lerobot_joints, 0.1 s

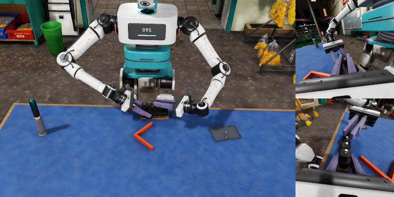R joints 56 43 -92 103 -69 28 -63, 374 25 27, -2 84 -55, 100 2 0, 41. L joints 37 39 -52 78 -48 84 -98, 375 67 104, -39 -90 -20, -92 40 0, 16. Torso joints 343. Base. Camera 1529 54 1082, -77 -2 -64, -4 100 1
{"right_j1.pos": 56.0, "right_j2.pos": 43.5, "right_j3.pos": -92.3, "right_j4.pos": 103.4, "right_j5.pos": -69.1, "right_j6.pos": 27.6, "right_j7.pos": -63.5, "right_grip.pos": 32, "left_j1.pos": 37.0, "left_j2.pos": 39.1, "left_j3.pos": -51.9, "left_j4.pos": 78.2, "left_j5.pos": -48.0, "left_j6.pos": 83.9, "left_j7.pos": -97.5, "left_grip.pos": 13, "t1.pos": 342.7, "forward.pos": 0.0, "left.pos": 0.0, "turn_left.pos": 0.0}

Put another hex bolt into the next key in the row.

{"right_j1.pos": 55.9, "right_j2.pos": 43.5, "right_j3.pos": -92.3, "right_j4.pos": 103.4, "right_j5.pos": -69.1, "right_j6.pos": 27.5, "right_j7.pos": -63.5, "right_grip.pos": 1, "left_j1.pos": 39.4, "left_j2.pos": 42.1, "left_j3.pos": -51.7, "left_j4.pos": 79.6, "left_j5.pos": -48.1, "left_j6.pos": 85.0, "left_j7.pos": -93.1, "left_grip.pos": 19, "t1.pos": 342.8, "forward.pos": 0.0, "left.pos": 0.0, "turn_left.pos": 0.0}
